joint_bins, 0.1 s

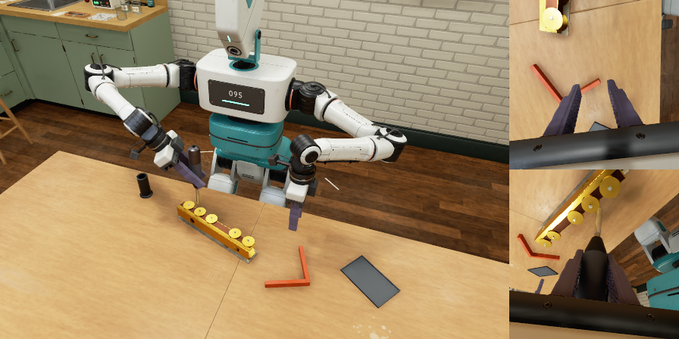R joints 105 38 -101 101 -49 64 122, 402 -19 188, -22 55 -81, -93 -37 0, 37. L joints 80 61 -69 111 -90 104 -41, 421 300 144, 0 0 -100, -100 0 0, 45. Torso joints 287. Base. Camera 1102 401 895, -73 -25 -64, -34 94 2

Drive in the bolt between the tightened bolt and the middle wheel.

129 130 126 133 124 120 139 53 128 128 128 128 128 128 128 90 128 128 128 128
